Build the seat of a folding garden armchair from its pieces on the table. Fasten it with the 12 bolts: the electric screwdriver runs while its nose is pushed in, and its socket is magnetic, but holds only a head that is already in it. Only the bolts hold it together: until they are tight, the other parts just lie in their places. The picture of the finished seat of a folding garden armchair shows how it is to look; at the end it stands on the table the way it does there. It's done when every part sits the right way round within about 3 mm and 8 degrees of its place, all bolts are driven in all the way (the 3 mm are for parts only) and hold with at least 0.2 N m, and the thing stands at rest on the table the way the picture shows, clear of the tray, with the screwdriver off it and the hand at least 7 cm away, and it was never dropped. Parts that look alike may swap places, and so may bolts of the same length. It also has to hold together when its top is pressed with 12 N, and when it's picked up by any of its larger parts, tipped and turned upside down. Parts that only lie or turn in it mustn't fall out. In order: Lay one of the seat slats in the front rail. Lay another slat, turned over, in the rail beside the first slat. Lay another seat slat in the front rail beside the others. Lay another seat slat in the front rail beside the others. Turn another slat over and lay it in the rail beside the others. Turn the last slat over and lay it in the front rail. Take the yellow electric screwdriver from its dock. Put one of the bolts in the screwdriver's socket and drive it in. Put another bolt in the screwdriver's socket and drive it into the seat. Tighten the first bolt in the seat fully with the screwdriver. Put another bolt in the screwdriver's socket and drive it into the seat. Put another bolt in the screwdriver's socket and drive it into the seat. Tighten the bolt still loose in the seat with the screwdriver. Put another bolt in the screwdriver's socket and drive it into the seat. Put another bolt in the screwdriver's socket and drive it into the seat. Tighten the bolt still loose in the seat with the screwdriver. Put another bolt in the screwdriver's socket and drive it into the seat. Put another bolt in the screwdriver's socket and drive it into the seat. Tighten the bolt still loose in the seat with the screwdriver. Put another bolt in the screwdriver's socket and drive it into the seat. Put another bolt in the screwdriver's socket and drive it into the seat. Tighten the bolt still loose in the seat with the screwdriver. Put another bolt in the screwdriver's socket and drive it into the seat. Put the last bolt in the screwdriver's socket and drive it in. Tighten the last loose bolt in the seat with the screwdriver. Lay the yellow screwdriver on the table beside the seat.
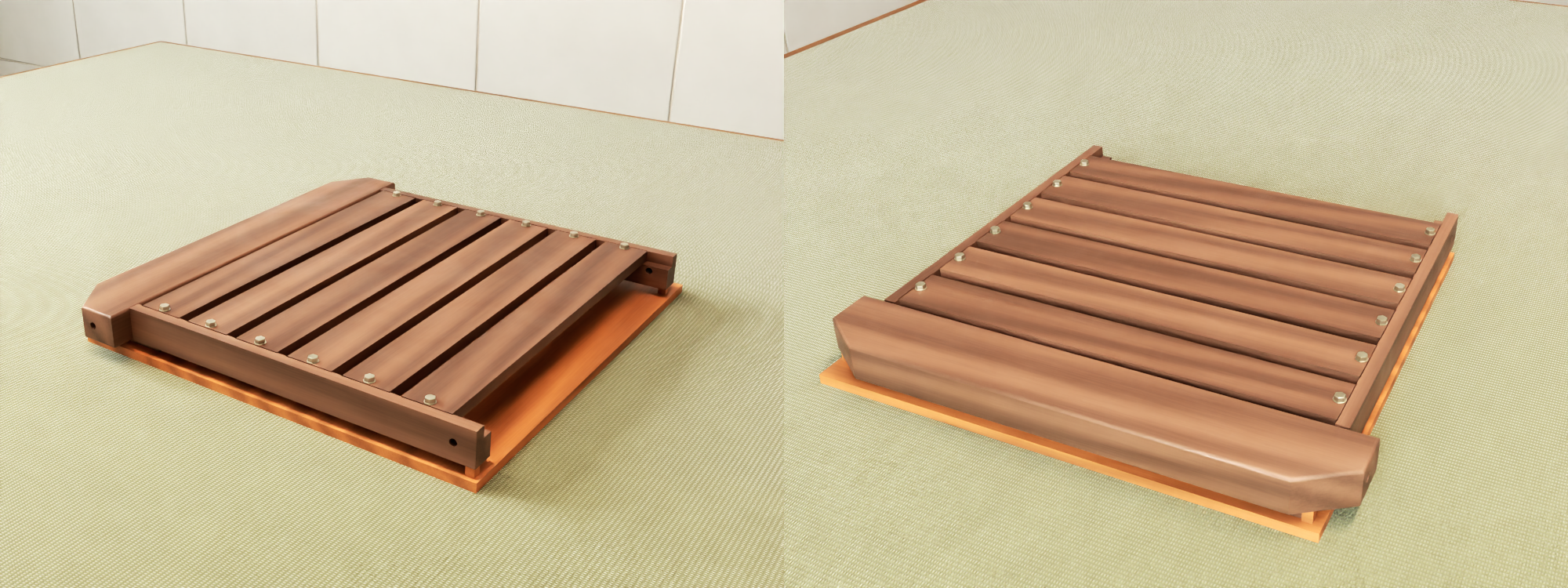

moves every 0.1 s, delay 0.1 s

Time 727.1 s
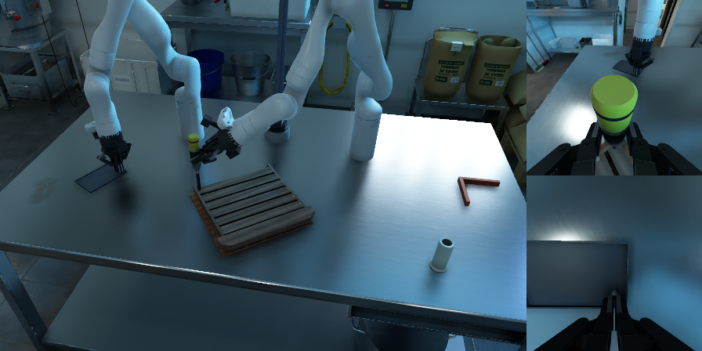C538 R373724546500600499561500579002e402571555 L449687512419558508510500599031e552575525

R500482499500499500500
R500477499500497499500 L501502499
R500476498500493497500
R503478498499487495500 L501502498
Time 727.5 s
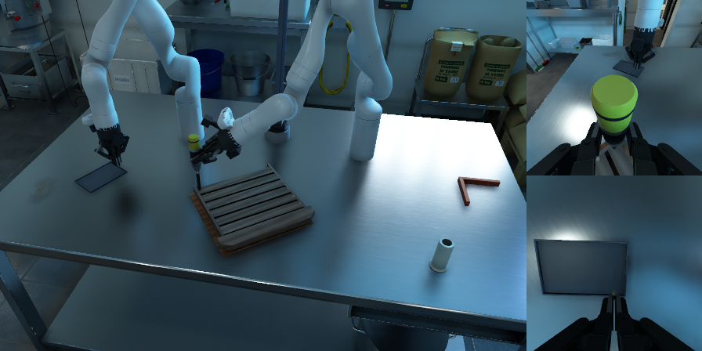C538 R373715546502600499557500582002e408566561 L449687512419558508510500599031e552575524

R504482497498484494500 L502502497
R505485495498483493500 L502501497
R505487493497482493500 L502501497
R507489492497482493500 L501501498
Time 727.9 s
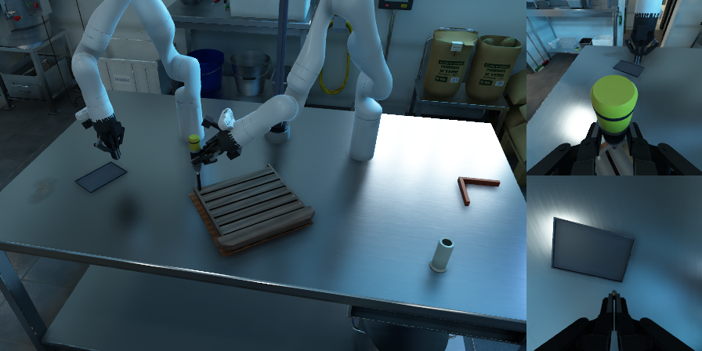C538 R375708544512599497535498594002e406563567 L450688511419557509510500599031e553576524

R508491491496483493500
R508493490496483494500 L500501500
R509494490495483494500
R510495489495483493500 L500503502
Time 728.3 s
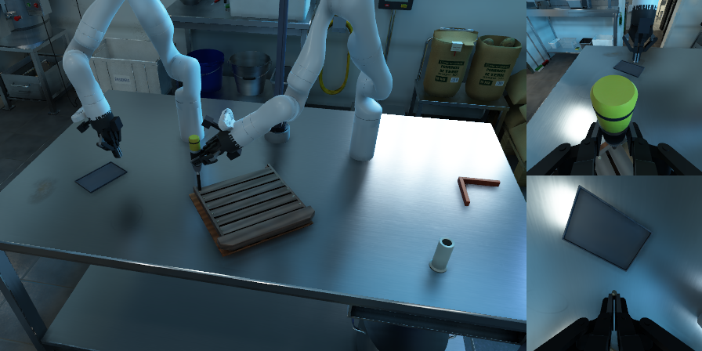C538 R379705540521598496510502599002e403563569 L450688511419558508510500599031e553575524

R509496488494483493500 L501505502
R508498488494483494500 L502507502
R508498488494483494500 L503507501
R509498488493484494500 L502507500
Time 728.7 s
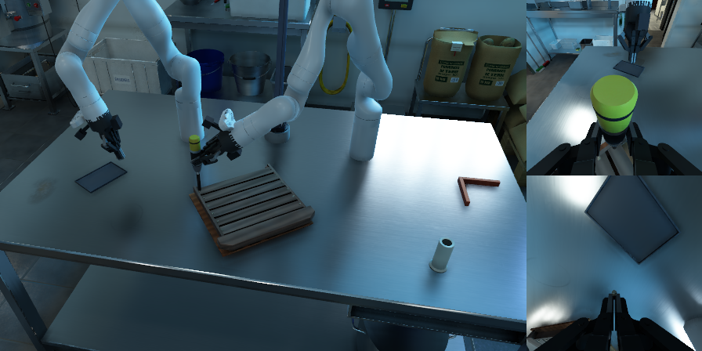C538 R383703535531595495485510598002e398565569 L450688511418557508510501599031e552576524

R508498489492484494500
R508498490492484494500
R507498489492484494500
R508498489492484494500 L501506500
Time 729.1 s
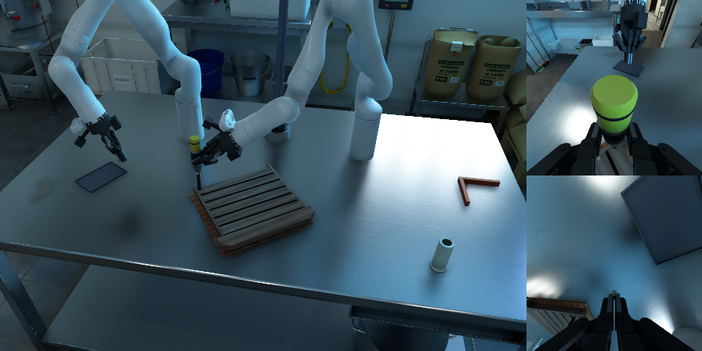C538 R386702530540591493463523590002e392567568 L450688511418557508510501599031e552576523

R508498489491484494500
R507498489490485495500
R508498490490485494500
R507498490490485494500
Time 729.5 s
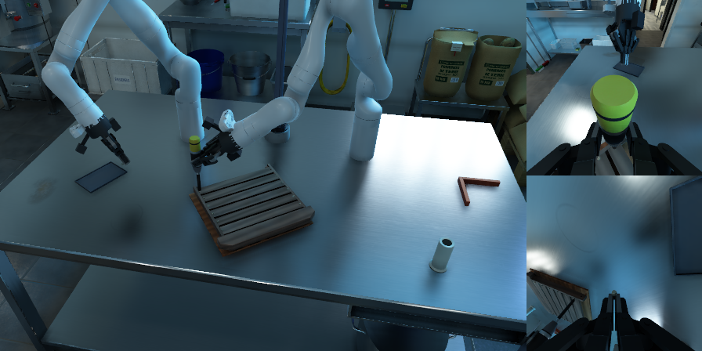C538 R390701525549587491446538575002e386570568 L450689511418557508510500599031e552576523

R507499491490486495500
R508499490489486495500
R508499490489486495500 L502505501
R507499490488486495500
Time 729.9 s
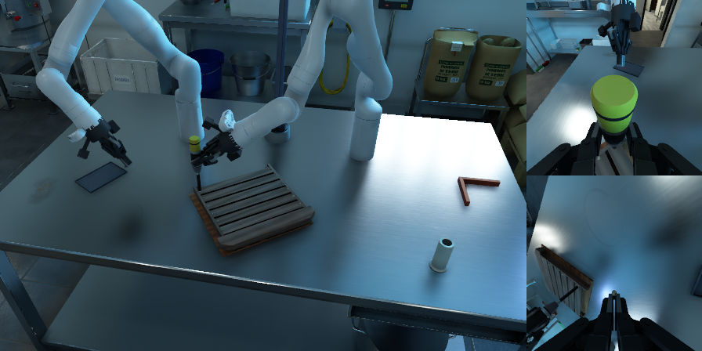C538 R393701521558581490435553555002e379574567 L450689511418557508510501599031e552576523

R506498489488486495500
R507498490488486495500 L501506501
R508499491488487495500
R508499491487487495500 L502506501
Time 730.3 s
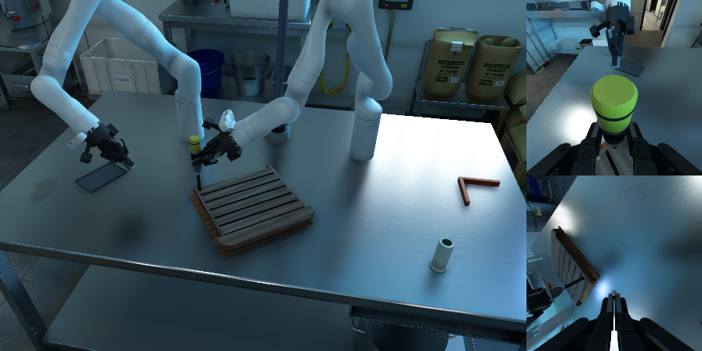C538 R396700517565575489431565531002e373578567 L450689511418557508510501599031e552576523

R508499490487488495500 L502506501
R509499490486488495500 L501506501
R508500491486488495500
R508499490486488495500
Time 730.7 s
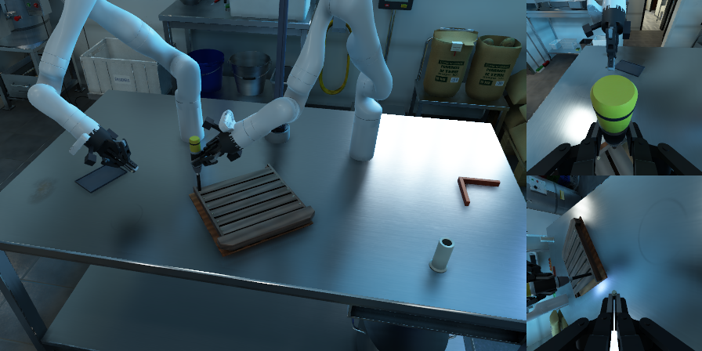C538 R400699513572568487432573504002e366584567 L450689511418557508510501599031e552576523

R508499490486489495500
R508500491485489495500
R509499491485490496500 L501504500
R508498490485490496500 L500501500
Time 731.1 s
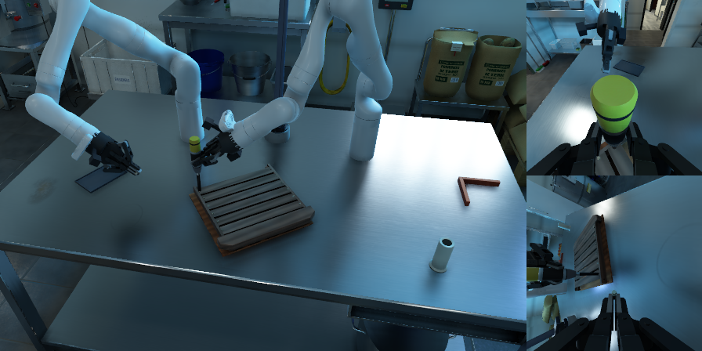C538 R403699509579560486438575477002e359590568 L450689511418557508510501599031e552576523

R509498490485490495500 L500499500
R508499490484491495500 L499500500
R508498490484491496500 L499500500
R508498489484491496500
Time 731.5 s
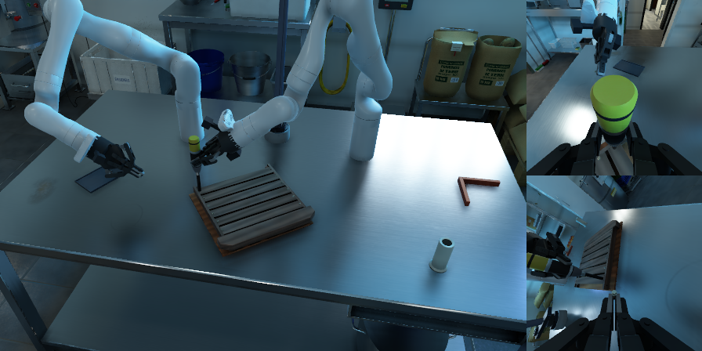C538 R407698505584552485448571452002e352598568 L450688511419558508510500599031e552576524

R509498489483492496500
R508499489483492496500
R510499490483492496500
R510499490483493496500
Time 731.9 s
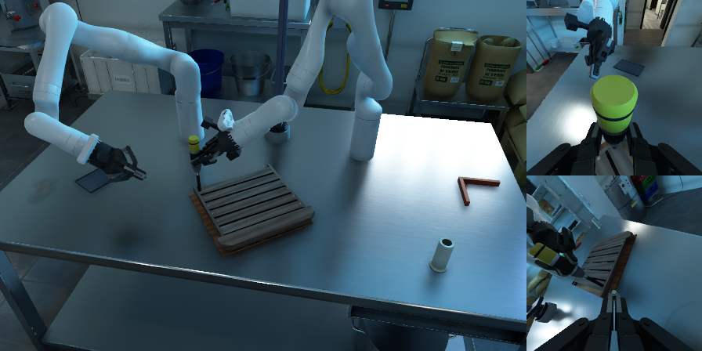C538 R411697500589543484459559430002e346606567 L450689511419558508510500599031e552576524

R511499490483494496500
R510499490483494496500
R510499490483494496500
R511500491483495496500
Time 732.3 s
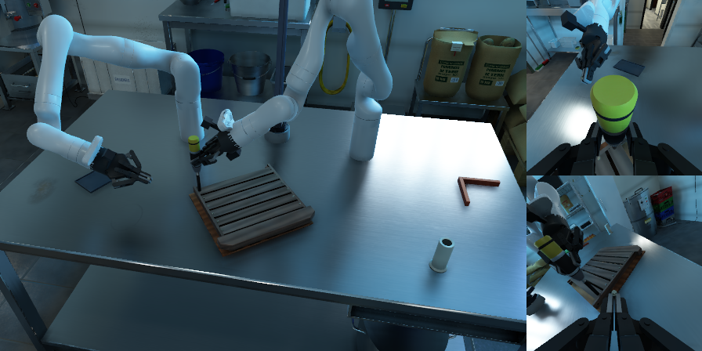C538 R415697496593534483469541414002e341616567 L450689511419558508510500599031e552576524

R513500491482495496500
R513501491482495496500
R514500491482496496500
R517501492482496496500
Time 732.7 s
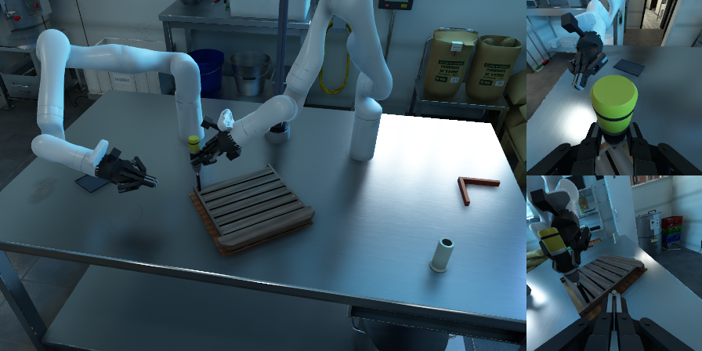C538 R421697492596524482478518404002e337627566 L450689511419558508510500599031e552576524

R518501493484497497500
R518502494487498498500
R518501496491499498500
R518503496
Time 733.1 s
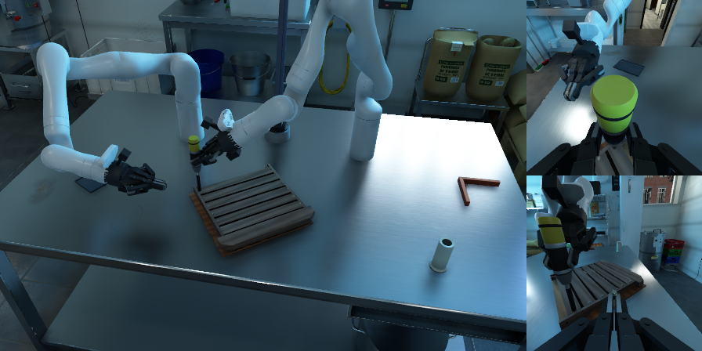C538 R428698490597517482482500402002e335636564 L449689511419558508510500599031e552576524

R516502497
R511501499500500500500
R504501500
hold
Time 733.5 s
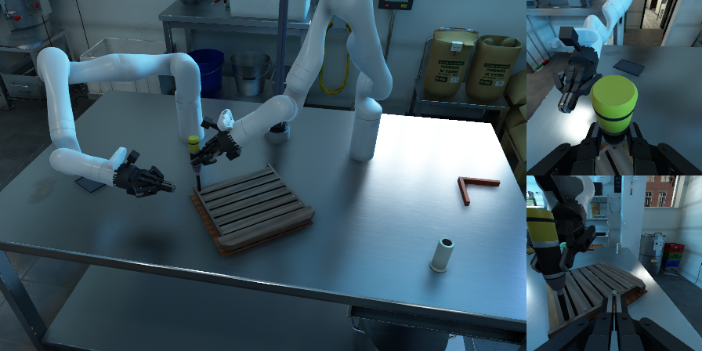C538 R433698489597516482482499402002e336637562 L449688511419558508510500599031e552576524

hold
R500500500
hold
hold
hold
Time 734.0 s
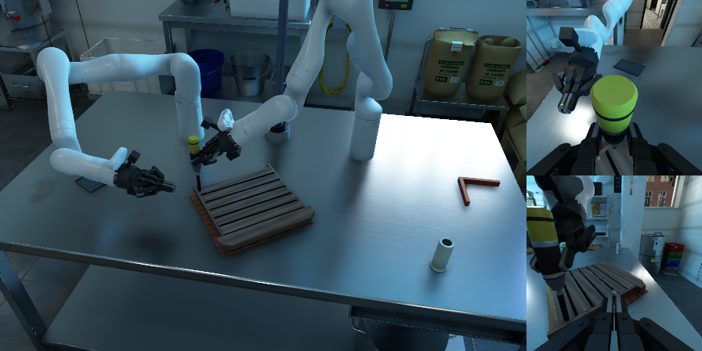C538 R433698489597516482482499402002e336637562 L449689511419558508510500599031e552576524

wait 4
L500499500
L500497500
L501495500
hold
hold
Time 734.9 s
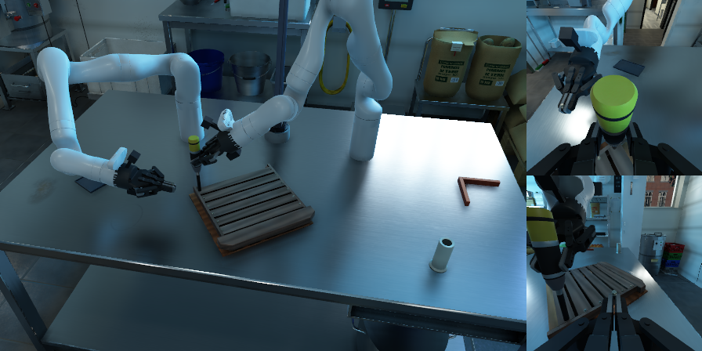C538 R433698489597516482482499402002e336637562 L450688511419558508510500599031e552575524

hold
hold
hold
hold
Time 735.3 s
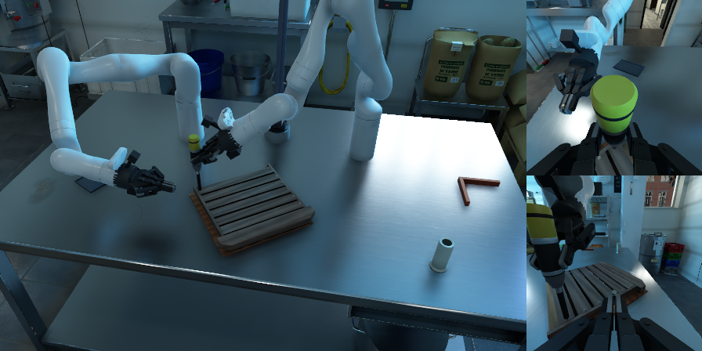C538 R433698489597516482482499402002e336637562 L450687511419558508510500599031e553575525

L500499500
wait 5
L500498500
L499497500
L498494500
L499493500
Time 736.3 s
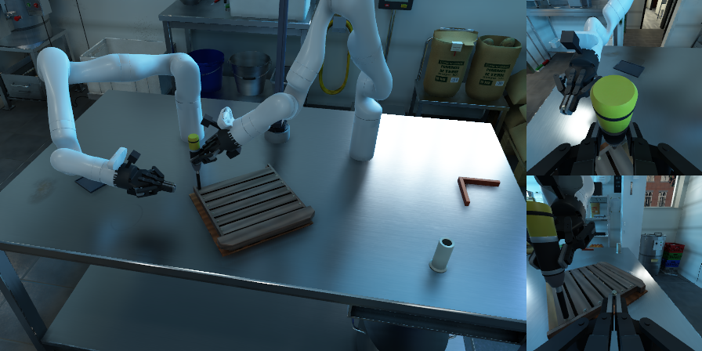C538 R433698489597516482482499402002e336637562 L449686511419558508510500599031e553575525

L499490500
L500487499
L499480498
L499473496
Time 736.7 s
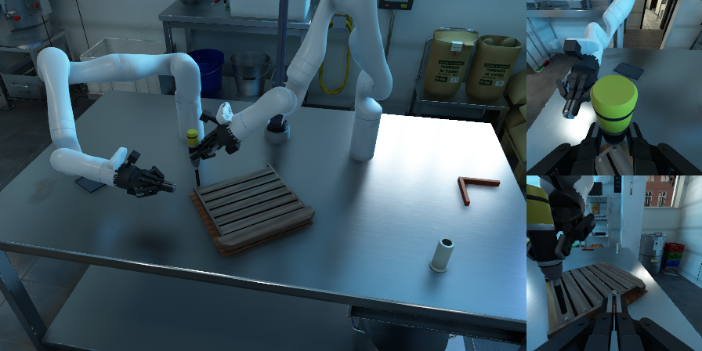C538 R433698489597516482482499402002e336637562 L449681511419558508510500599031e555572528

L496469491e507489515
L493470485e499492518
L490471480e493495515
L487469477
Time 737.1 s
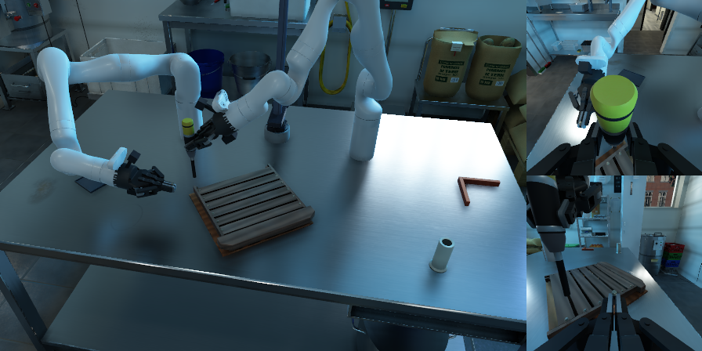C538 R433698489597516482482499402002e336637562 L446668505419558508510500599031e556568534

L484470475
L482472472
L483476471
L485482474
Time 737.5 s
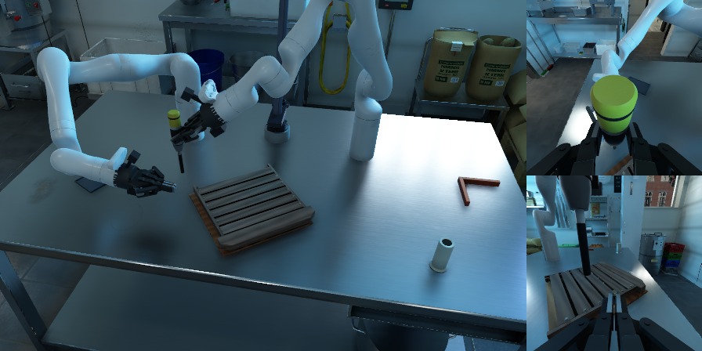C538 R433698489597516482482499402002e336637562 L440657494419559508511500599031e553570534

L488490481
L493504490
L497510496
L499509498
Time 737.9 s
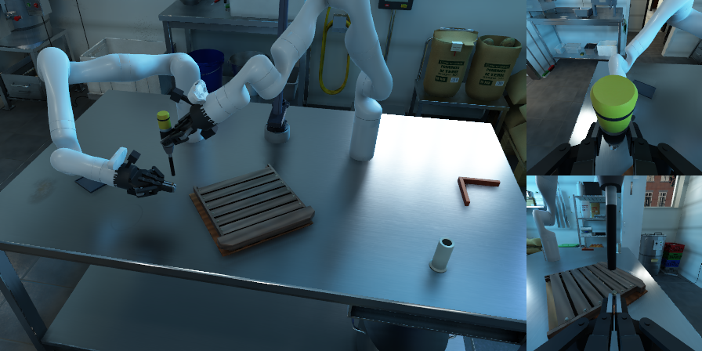C538 R433698489597516482482499402002e336637562 L436657489419558509511500599031e550573531

L500504500
hold
hold
hold
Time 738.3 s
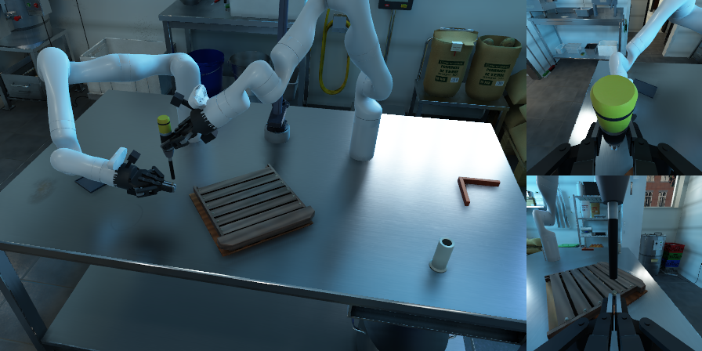C538 R433698489597516482482499402002e336637562 L436658489419558508510500599031e550573530

hold
L500499500501500500500
hold
hold
hold
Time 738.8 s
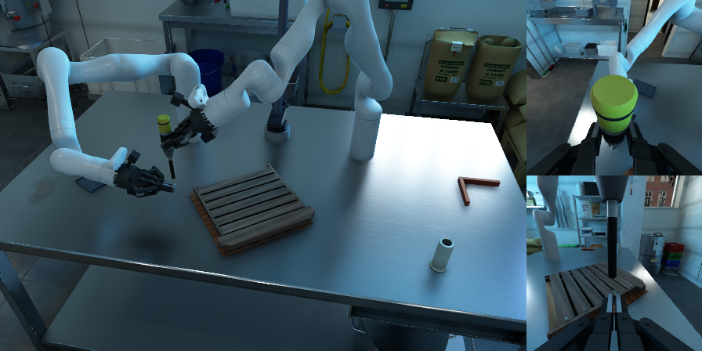C538 R433698489597516482482499402002e336637562 L436658489419558509510499599031e549573530

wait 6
L500501499
L501505499
L501509499
L501509500
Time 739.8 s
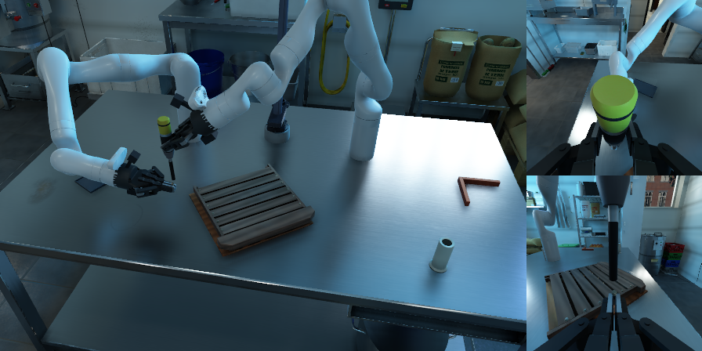C538 R433698489597516482482499402002e336637562 L436660488419558509510500599031e549574529

L500507500
L499505500
L499504500
hold
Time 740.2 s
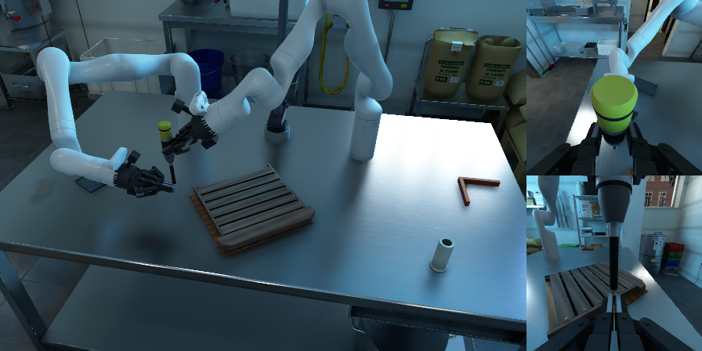C538 R433698489597516482482499402002e336637562 L436663488419558509510500599031e549575528

L501502500
L502503500
L501504500
L500504500
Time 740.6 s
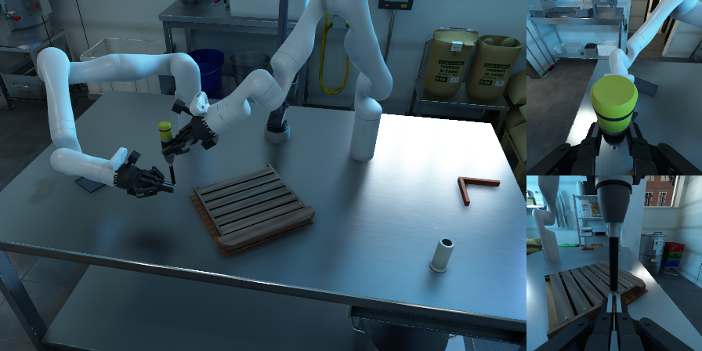C538 R433699489597516482482499402002e336637562 L436663488419557509510500599031e549575528

L499504500
L498504500
hold
hold
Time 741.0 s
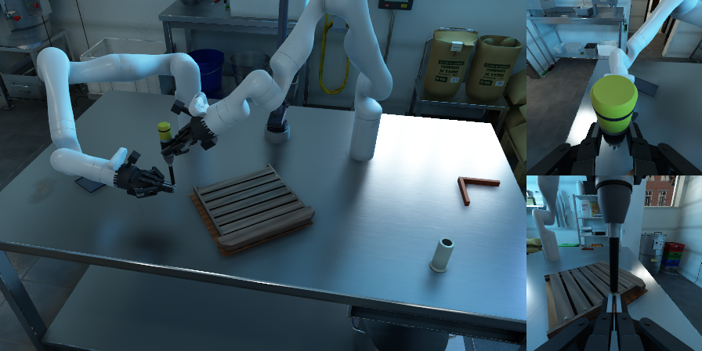C538 R433699489597516482482499402002e336637562 L435663488419558509510500599031e548575527

hold
hold
hold
hold
L501504500
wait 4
L502505500
L503507500
L503509500
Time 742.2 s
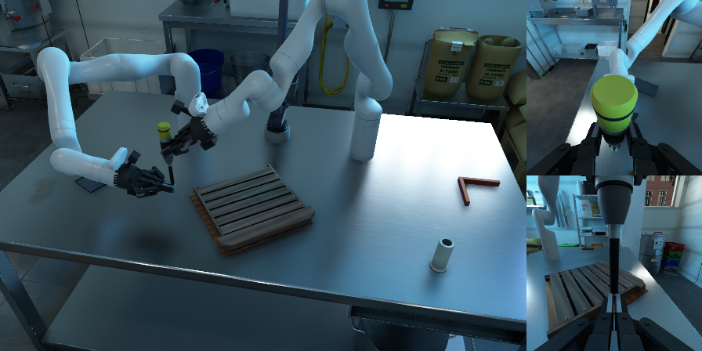C538 R433699489597517482482499402002e336637562 L436664488418557509510500599031e549575527

L502510500
L502510500
hold
R500497500
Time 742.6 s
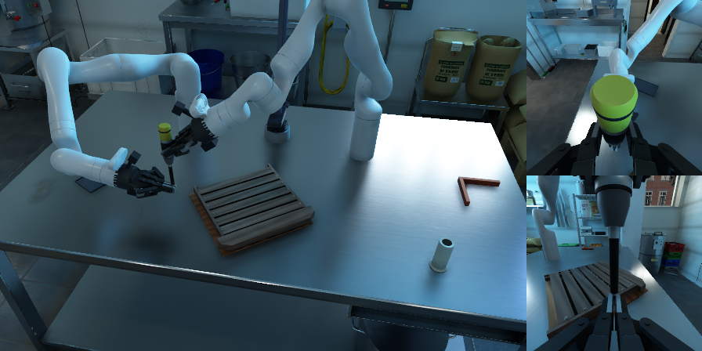C538 R433699489597517482482499402002e336637562 L436664488418557509510500599031e549576527

L502507499
L501503499
L501501499
L501502499
L501503499
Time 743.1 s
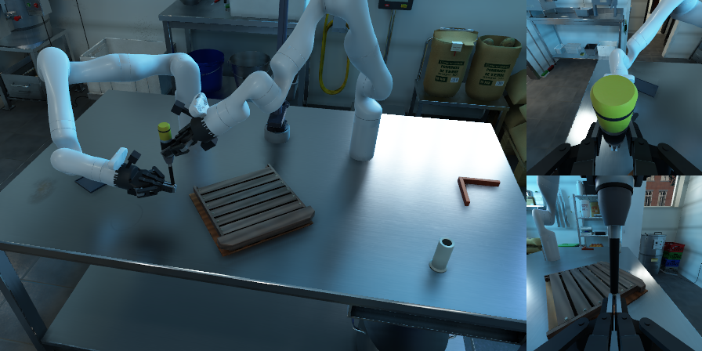C538 R433698489597516482482499402002e336637562 L436663488418557509510500599031e549575527

hold
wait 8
L502505500
L502506500
L502508500
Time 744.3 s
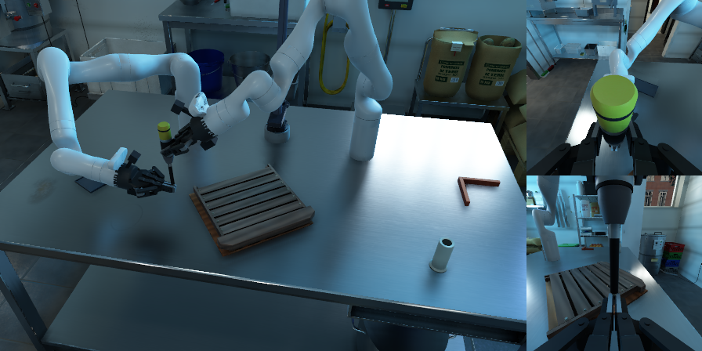C538 R433698489597517482482499402002e336637562 L436663488418557509510500599031e549575527

L502510500
L502511500
L502511500
hold
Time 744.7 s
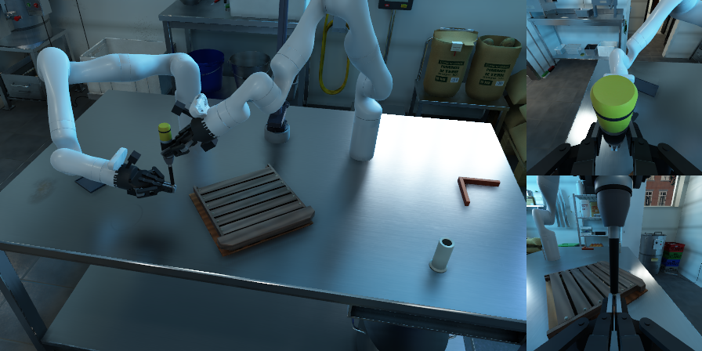C538 R433699489597517482482499402002e336637562 L436664488418557509510500599031e549576527

hold
L502507500
L502502500
L501500500
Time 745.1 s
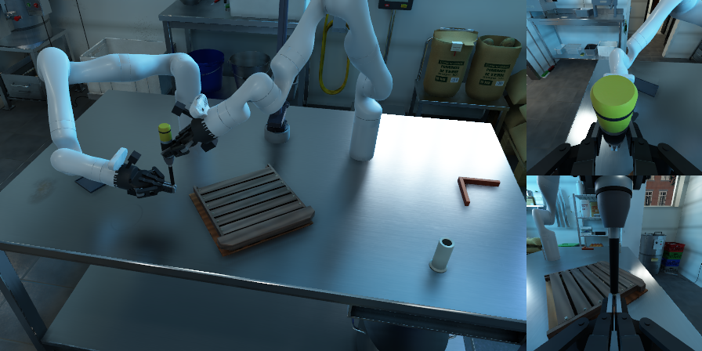C538 R433699489597517482482499402002e336637562 L436664488418557509510500599031e549576527

hold
L500504499
L501504499
hold
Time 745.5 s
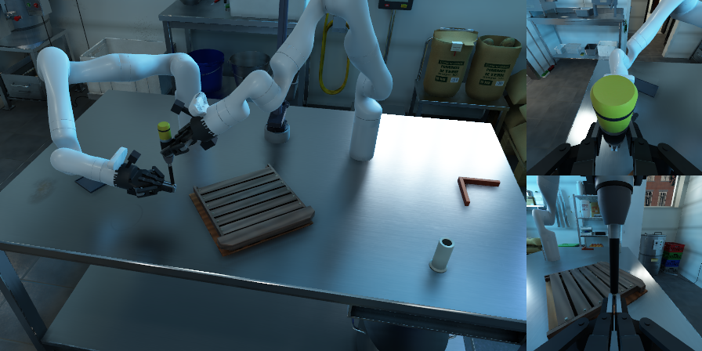C538 R433698489597516482482499402002e336637562 L435663488419557509510500599031e549575527

hold
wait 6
L501503500
L501501500
L501498500
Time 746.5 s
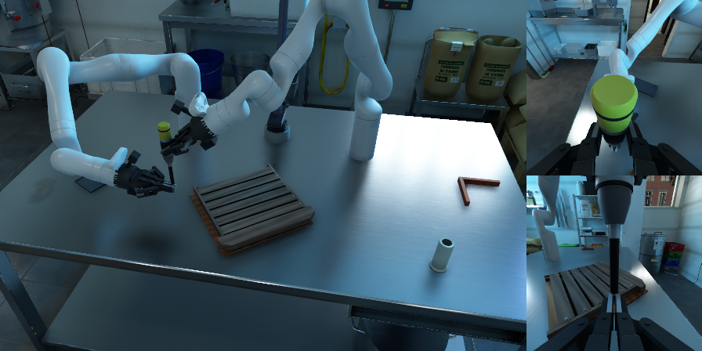C538 R433698489597516482482499402002e336637562 L436663488419557509510500599031e549575527

L501497499
R499500500500500501500 L501496499
R500500500501500507500 L501494500
R501501500502499510500 L500493500
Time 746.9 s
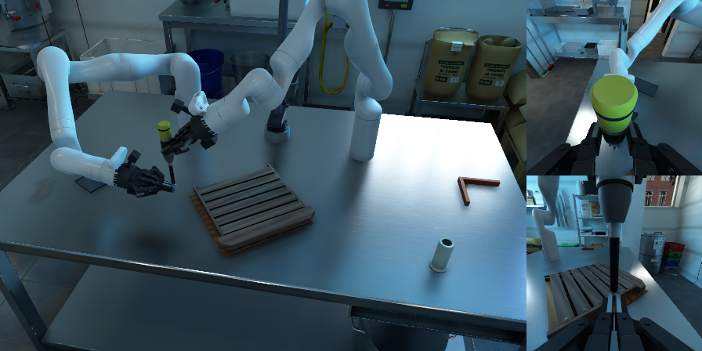C538 R433698489596520482482499402002e337634562 L436662488419558509510499599031e549575528

R501501500502499508500 L499493501
L499496501
hold
L500498500
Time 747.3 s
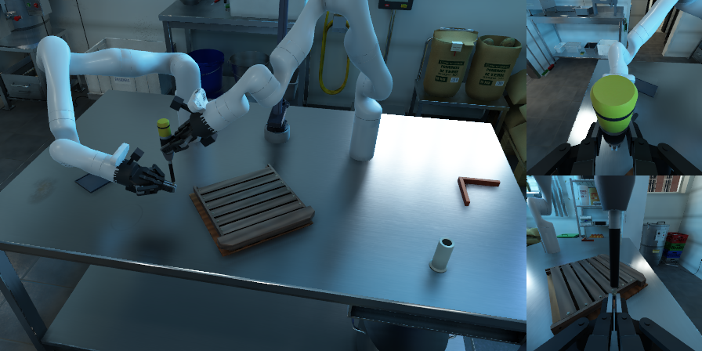C538 R434698489595527483483499402002e339628561 L436661488419558509510499599031e549574529

hold
hold
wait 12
L500501500
L501504499
